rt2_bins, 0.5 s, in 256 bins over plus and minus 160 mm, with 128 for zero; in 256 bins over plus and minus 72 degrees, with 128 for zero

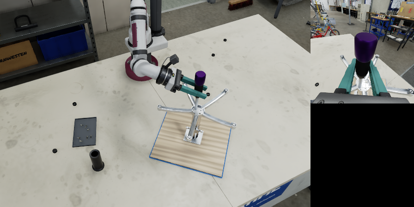R 476 41 267, 53 76 -36, 82 -57 1, 31. Camera 1041 -421 1014, -59 28 -75, 43 90 0

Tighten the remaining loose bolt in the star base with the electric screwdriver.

0 128 129 139 128 128 128 254
